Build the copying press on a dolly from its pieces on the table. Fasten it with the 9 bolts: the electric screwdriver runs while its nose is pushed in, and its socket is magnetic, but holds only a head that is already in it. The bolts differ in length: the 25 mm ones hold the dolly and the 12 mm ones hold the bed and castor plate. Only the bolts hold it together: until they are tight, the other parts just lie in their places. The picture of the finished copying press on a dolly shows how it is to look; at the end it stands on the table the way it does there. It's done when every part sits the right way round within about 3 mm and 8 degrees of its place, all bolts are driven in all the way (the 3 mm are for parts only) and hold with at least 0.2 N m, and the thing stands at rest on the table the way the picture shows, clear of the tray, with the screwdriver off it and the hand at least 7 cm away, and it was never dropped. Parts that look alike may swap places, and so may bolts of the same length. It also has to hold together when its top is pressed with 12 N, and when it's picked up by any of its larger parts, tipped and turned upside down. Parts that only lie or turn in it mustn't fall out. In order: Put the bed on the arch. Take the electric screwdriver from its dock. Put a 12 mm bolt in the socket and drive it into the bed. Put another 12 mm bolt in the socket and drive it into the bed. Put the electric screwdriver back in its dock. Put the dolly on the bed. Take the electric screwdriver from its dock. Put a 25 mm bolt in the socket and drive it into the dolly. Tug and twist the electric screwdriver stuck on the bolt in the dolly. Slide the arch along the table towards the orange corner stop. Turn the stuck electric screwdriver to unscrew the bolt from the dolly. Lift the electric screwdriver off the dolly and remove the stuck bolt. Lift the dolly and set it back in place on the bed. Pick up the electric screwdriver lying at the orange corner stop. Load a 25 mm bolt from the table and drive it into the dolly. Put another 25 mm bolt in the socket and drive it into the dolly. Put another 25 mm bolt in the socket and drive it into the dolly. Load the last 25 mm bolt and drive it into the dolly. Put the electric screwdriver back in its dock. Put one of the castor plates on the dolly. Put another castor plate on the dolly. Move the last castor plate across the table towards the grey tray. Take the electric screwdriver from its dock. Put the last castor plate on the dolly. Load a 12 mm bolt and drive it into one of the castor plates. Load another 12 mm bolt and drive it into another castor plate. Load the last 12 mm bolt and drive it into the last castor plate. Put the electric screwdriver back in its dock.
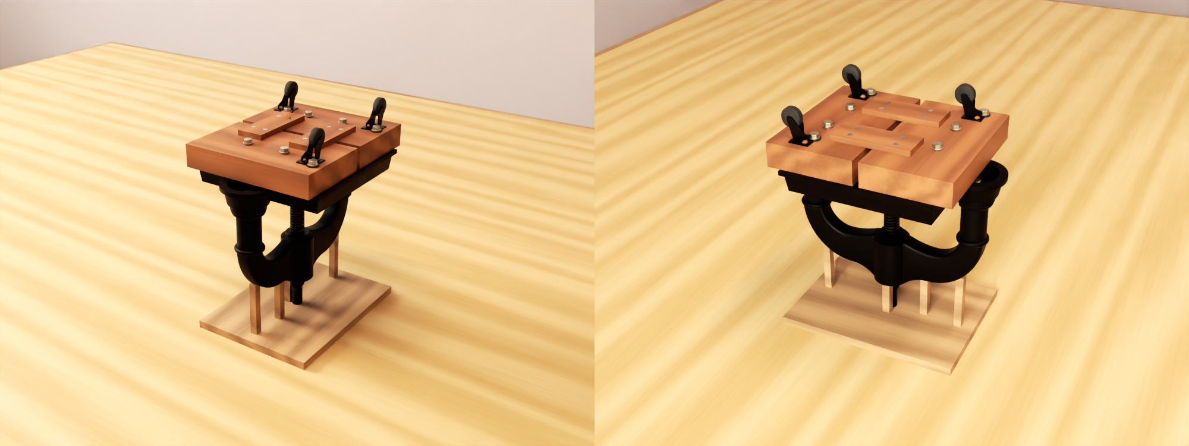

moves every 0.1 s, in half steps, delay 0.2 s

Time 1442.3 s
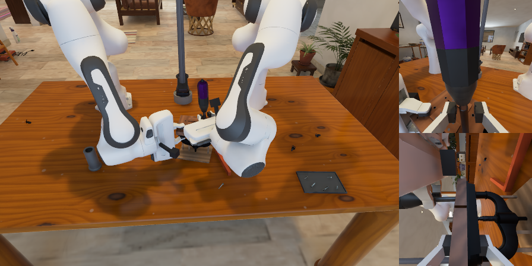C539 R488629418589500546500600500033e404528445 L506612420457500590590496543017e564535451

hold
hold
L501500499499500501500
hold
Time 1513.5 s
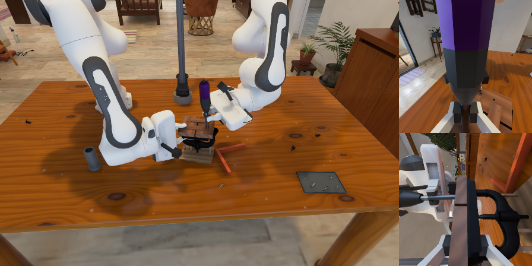C539 R490629418589500546500600500034e404528445 L507613416412517457456500590011e565501496

L494500500500498503500
hold
L496500501
hold
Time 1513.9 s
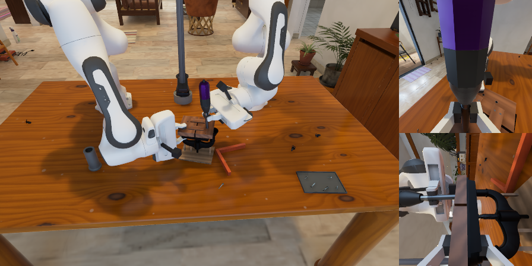C539 R490629418589500546500600500034e404528445 L507613416413517454453500588011e565501497

hold
hold
hold
hold
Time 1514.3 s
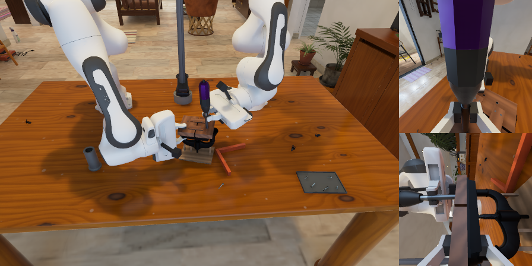C539 R490629418589500546500600500034e404528445 L507613416413516453453500588011e565501497

hold
hold
hold
hold
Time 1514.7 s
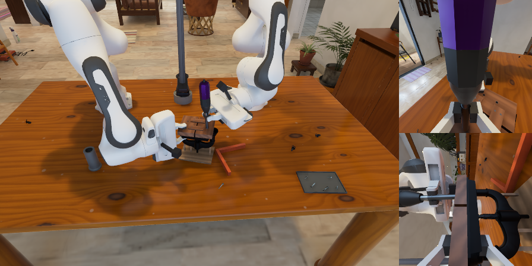C539 R490629418589500546500600500034e404528445 L507613416413517454453500588011e565501497

hold
hold
hold
hold
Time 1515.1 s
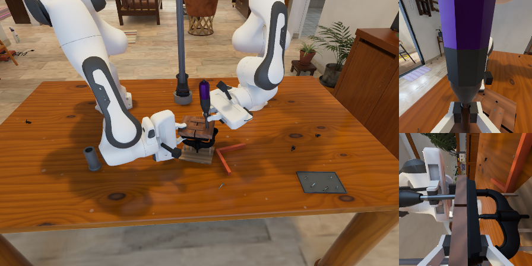C539 R490629418589500546500600500034e404528445 L507613416413517454453500588011e565501497

hold
hold
hold
hold
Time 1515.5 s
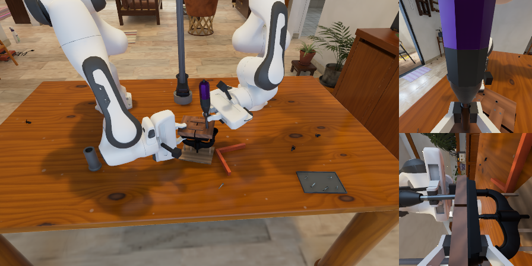C539 R490629418589500546500600500033e404528445 L507613416413517453453500588011e565501497

hold
hold
hold
hold
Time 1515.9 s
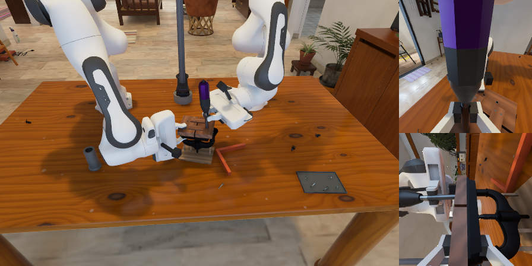C539 R490629418589500546500600500034e404528445 L507613416413516453453500588011e565501497

hold
hold
hold
hold
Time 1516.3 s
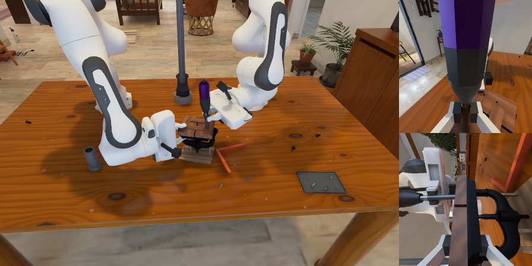C539 R490629418589500546500600500034e404528445 L507613416413517454453500588011e565501497

hold
hold
hold
hold
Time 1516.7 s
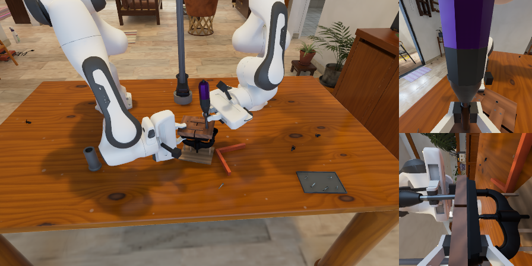C539 R490629418589500546500600500033e404528445 L507613416413517453453500588011e565501497

R500500500500500500514
R500500500500500500510
hold
hold
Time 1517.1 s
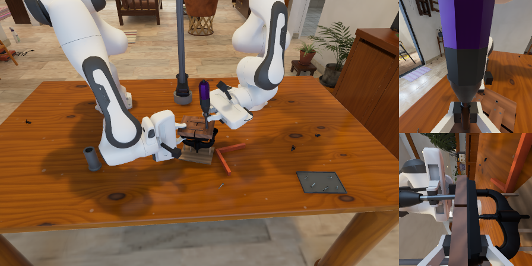C539 R490629418589500546500600500041e404528445 L507613416413517454453500588011e565501497

R500500497
R501500490
R500500489
hold
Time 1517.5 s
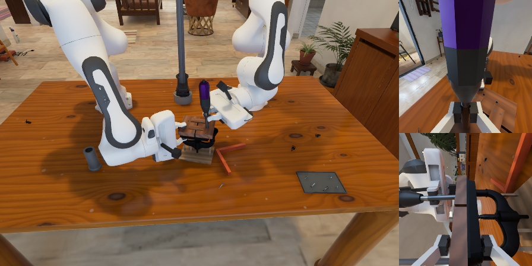C539 R490629418589500546500600500044e404528445 L507613416413517453453500588011e565501497

hold
R500500500500500500460
R501500499500500500460
R500500500500500500460
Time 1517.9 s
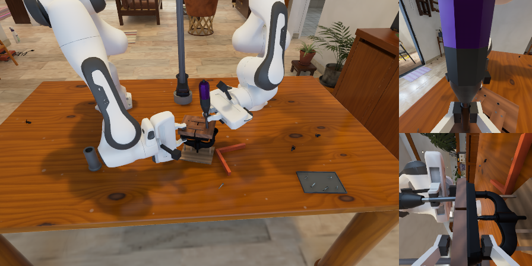C539 R490629416589500546500600500039e404529444 L507613416413517454453500588011e565501497

hold
hold
hold
hold
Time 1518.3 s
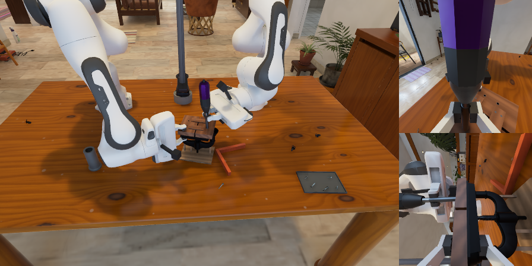C539 R490629416589500546500600500034e404529444 L507613416413517453453500588011e565501497

hold
hold
hold
hold
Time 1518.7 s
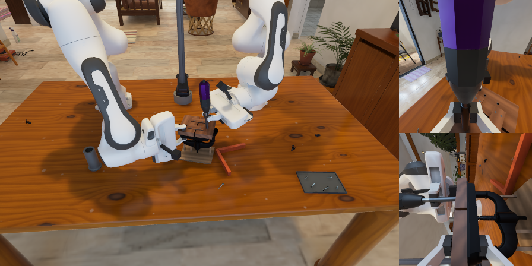C539 R490629416589500546500600500034e404529444 L507613416413517453453500588011e565501497

hold
hold
hold
hold
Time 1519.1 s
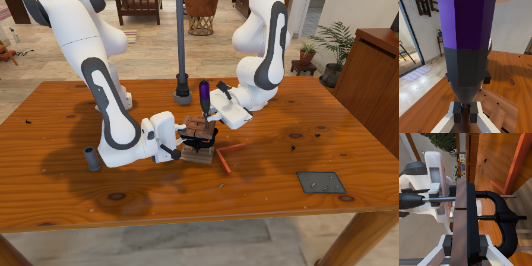C539 R490629416589500546500600501033e404529444 L507613416413517454453500588011e565501497

hold
hold
hold
hold
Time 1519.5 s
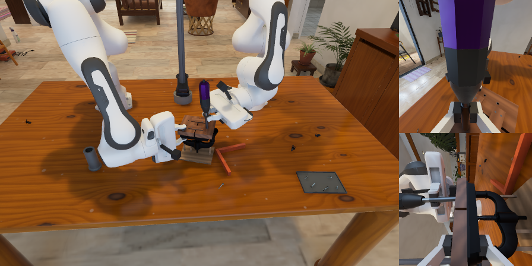C539 R490629416589500546500600500034e404529444 L507613416413517454453500588011e565501497

hold
hold
hold
hold
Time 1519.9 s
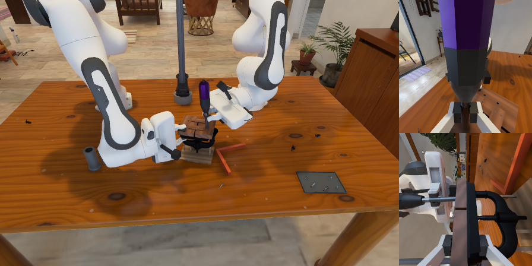C539 R490629416589500546500600500033e404529444 L507613416413517453453500588011e565501497

hold
hold
hold
hold
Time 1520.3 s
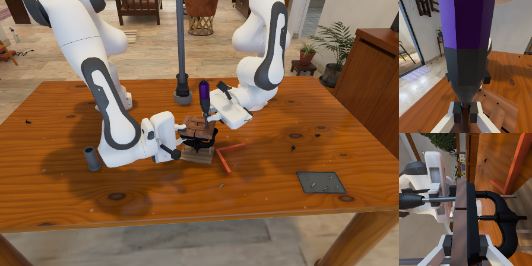C539 R490629416589500546500600501033e404529444 L507613416413517453453500588011e565501497

hold
hold
hold
hold
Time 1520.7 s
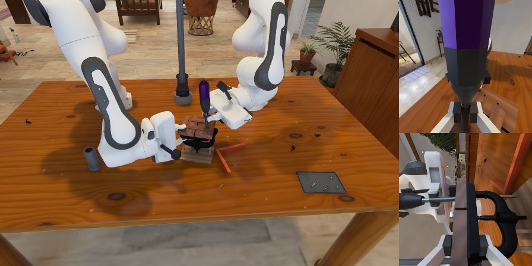C539 R490629416589500546500600500034e404529444 L507613416413517453453500588011e565501497

hold
hold
hold
hold
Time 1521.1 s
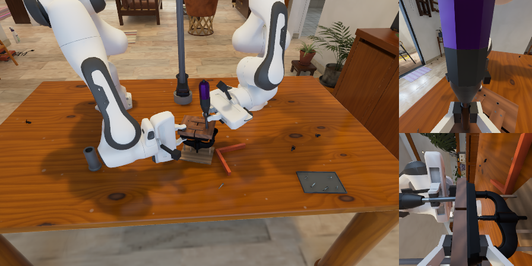C539 R490629416589500546500600500034e404529444 L507613416413517453453500588011e565501497

hold
hold
hold
hold
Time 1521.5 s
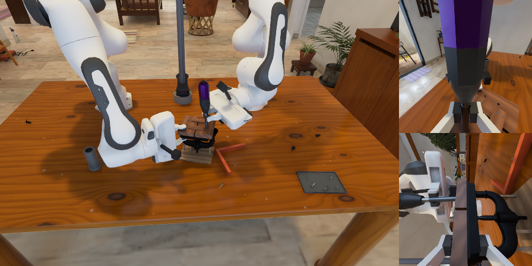C539 R490629417589500546500600500034e404529444 L507613416413516453453500588011e565501497

hold
hold
hold
hold
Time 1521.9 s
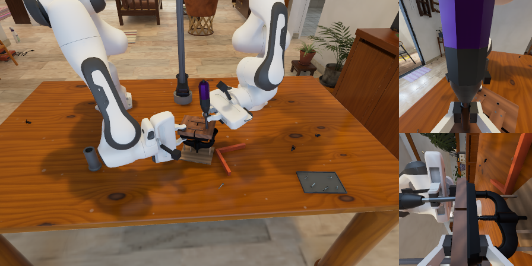C539 R490629417589500546500600500034e404529444 L507613416413517454453500588011e565501497

hold
hold
hold
hold
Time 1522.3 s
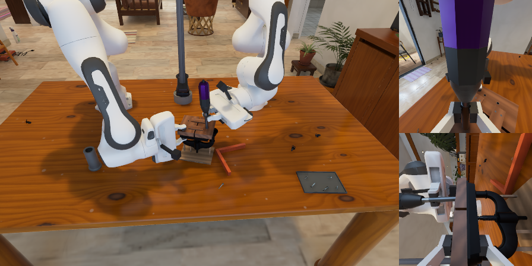C539 R490629417589500546500600500034e404529444 L507613416413517453453500588011e565501497

hold
hold
R501500499
hold
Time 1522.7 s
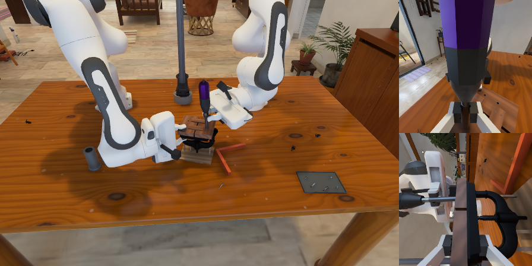C539 R490629417589500546500600500034e404529444 L507613416413517453453500588011e565501497

hold
hold
hold
hold
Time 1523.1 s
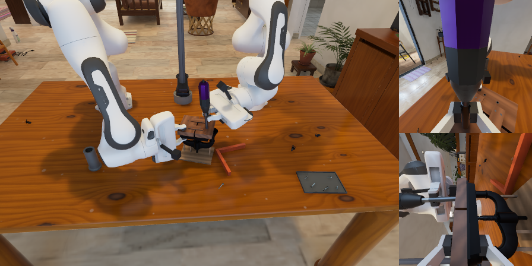C539 R490629417589500546500600500034e404529444 L507613416413517453453500588011e565501497

hold
hold
hold
hold
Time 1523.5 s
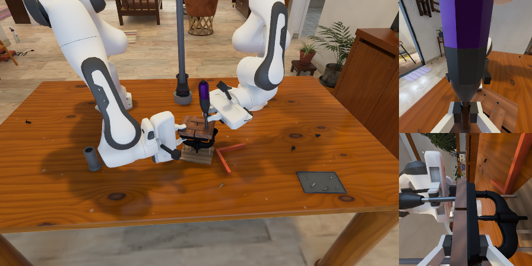C539 R490629417589500546500600500034e404529444 L507613416413517453453500588011e565501497

hold
hold
hold
hold
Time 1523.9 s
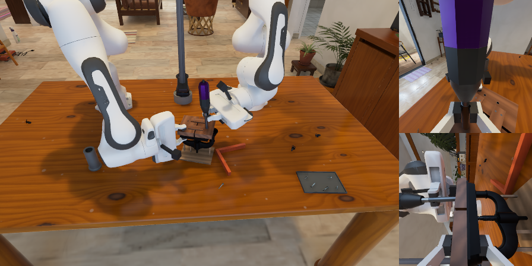C539 R490629417589500546500600500034e404529444 L507613416413517453453500588011e565501497

hold
hold
hold
hold
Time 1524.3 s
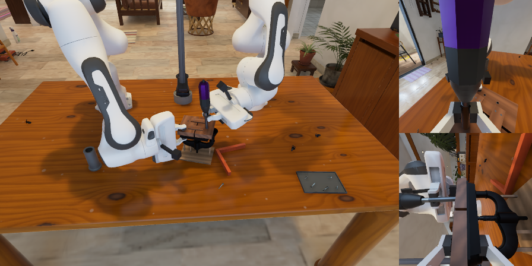C539 R490629417589500546500600500034e404529444 L507613416413516453453500588011e565501497

hold
hold
hold
hold
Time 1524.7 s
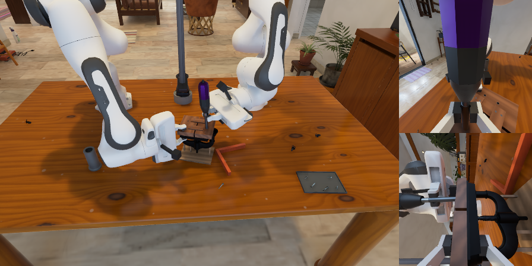C539 R490629417589500546500600500034e404529444 L507613416413517453453500588011e565501497

hold
hold
hold
hold
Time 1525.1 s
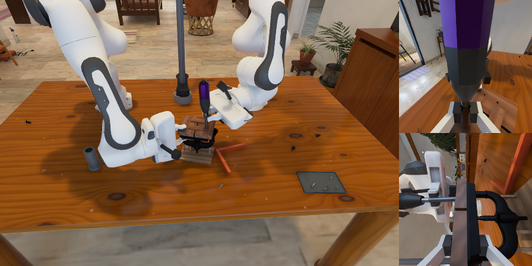C539 R490629417589500546500600500034e404529444 L507613416413517453453500588011e565501497

hold
hold
hold
hold
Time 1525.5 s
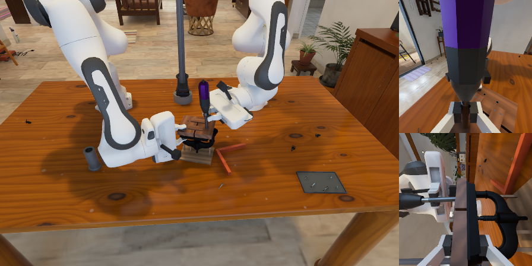C539 R490629416589500546500600500034e404529444 L507613416413517453453500588011e565501497

hold
hold
hold
L493500501499502501515
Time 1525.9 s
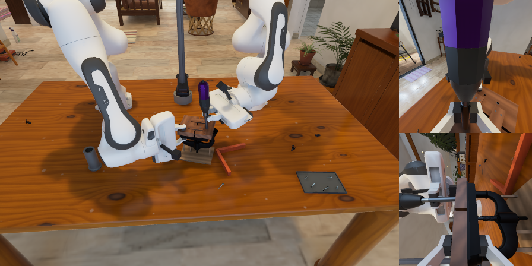C539 R490629416589500546500600500034e404529444 L507613416413517453453500588011e565501497

hold
L494500500
hold
hold
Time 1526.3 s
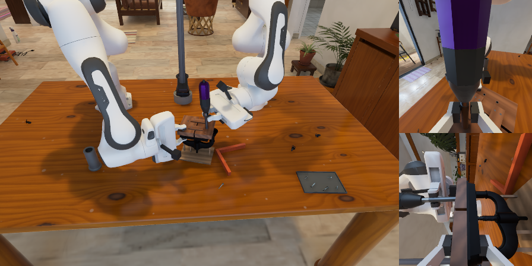C539 R490629416589500546500600500034e404529444 L507613417413517454454501589020e565501497

hold
L500500500501504501500
L500500503503516500500
L499500501500530500500
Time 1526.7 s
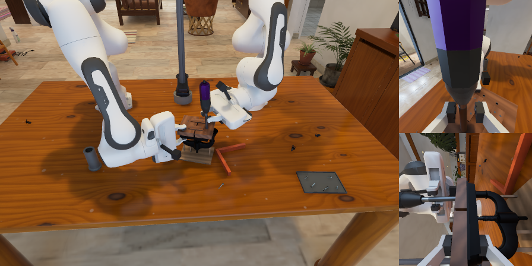C539 R490629416589500546500600500033e404529444 L506613416412516454454500589026e565501496

L497498503501544501500
L497500503503552500500
L499500501503554500500
L499500504503554500500
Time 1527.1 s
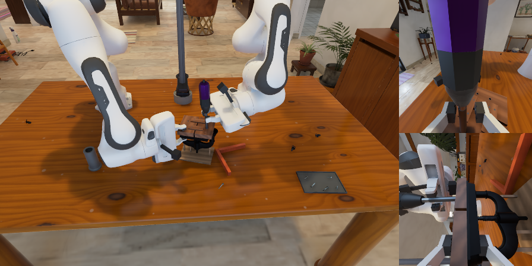C539 R490629416589500546500600500033e404529444 L506613417404516478477499597026e567502492

L501500504503554500500
L500500503503554500500
L500500503503554500500
L499500504504554501500
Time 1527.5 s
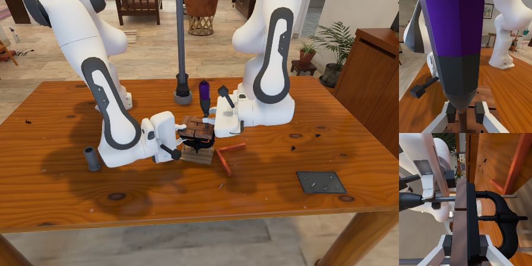C539 R490629416589500546500600500033e404529444 L506613418404517523522496597026e569509478

L501500504504554501500
L501500504503554500500
L500500503503554500500e483544449
L500500503504554501500
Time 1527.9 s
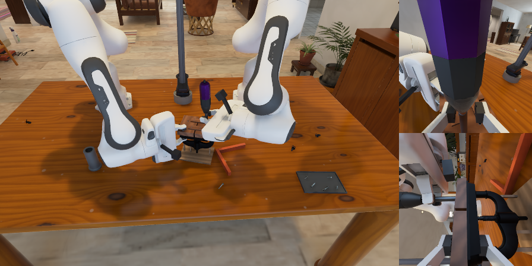C539 R490629416589500546500600500033e404529444 L506613419418516555555494584026e569515469

L501500504504554501500
L501500501503546500500
L499500501503536500500
L500500500501524501500
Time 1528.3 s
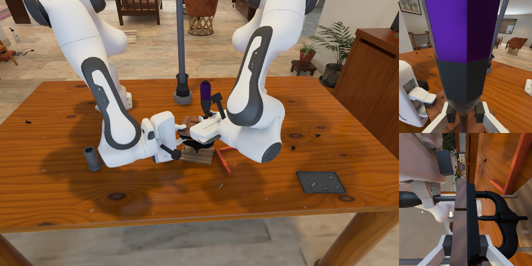C539 R490629416589500546500600500033e404529444 L507613419445514582582492556026e566525459

hold
L497498500501502501474
hold
L500500500
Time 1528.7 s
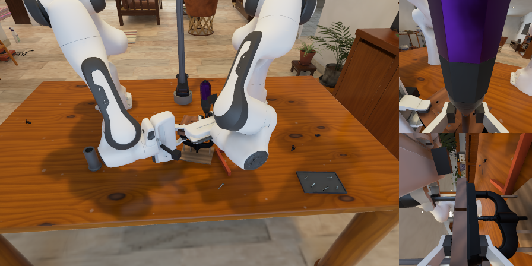C539 R490629416589500546500600500033e404529444 L507613419458514590590492544026e563530454

hold
hold
hold
L497500500500496500500
